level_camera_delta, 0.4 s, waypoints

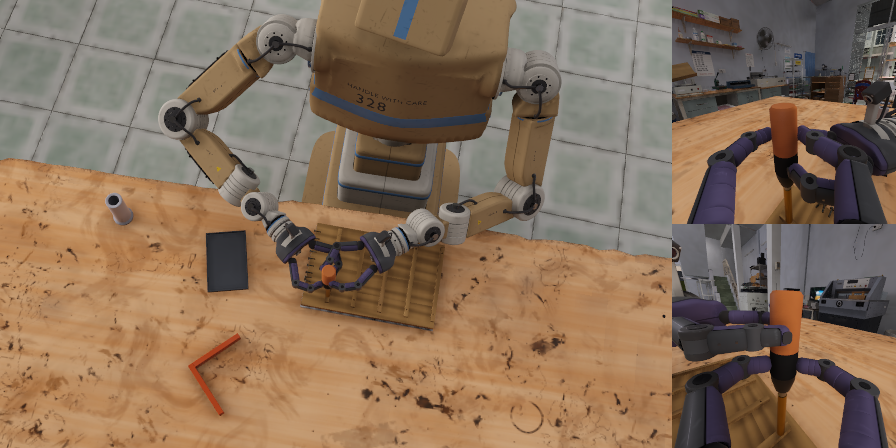R 21 1596 493, 67 2 -74, -74 1 -67, 24, tips 0 -21 130, 0 20 130. L 23 1559 497, -88 0 -47, -47 0 88, 23, tips 0 21 145, 0 -19 145. Base. Camera 1742, 2 93 37, 100 -2 0

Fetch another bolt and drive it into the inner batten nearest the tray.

R499504500500500500485t500516491i500476483 L500503500500500500485t500474487i500536481 B500500500
